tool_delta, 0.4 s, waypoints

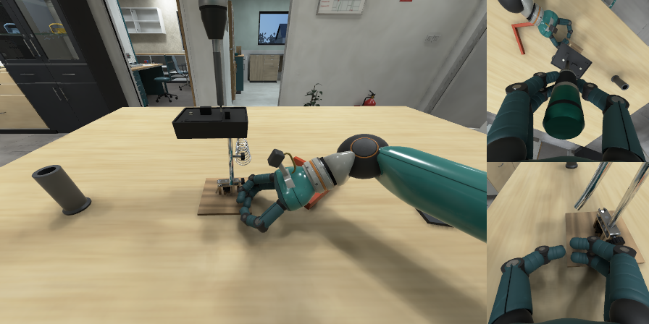R -6 269 219, -84 54 0, -1 -1 100, 6, tips 0 -12 129, 12 11 131, -12 11 130. L -39 -67 269, 1 100 0, -86 1 -51, 22, tips 0 19 144, 12 -20 146, -12 -20 146. Base. Head 0 35. Camera 287, 0 57 82, 100 0 0

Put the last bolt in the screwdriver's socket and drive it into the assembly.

R488499507501499501511t500501500i500500500m500522511 L499500503500500500485t500476489i500519493m500522490 B500500500
